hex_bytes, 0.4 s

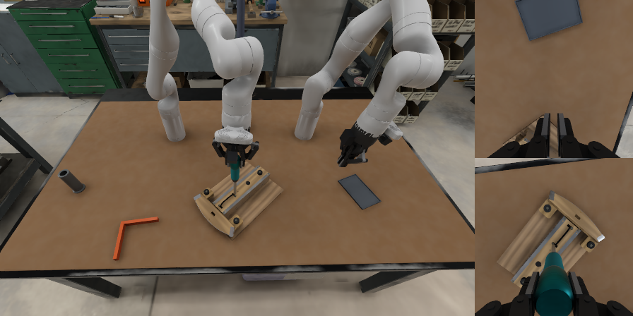R -5 507 424, -2 100 -5, -99 -2 10, 34. L 354 541 456, -12 99 -1, 8 0 -100, 8. Camera 772, 0 76 65, 100 0 0

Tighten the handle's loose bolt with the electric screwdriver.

8337F081C800800800FFF800800800800800800E4F
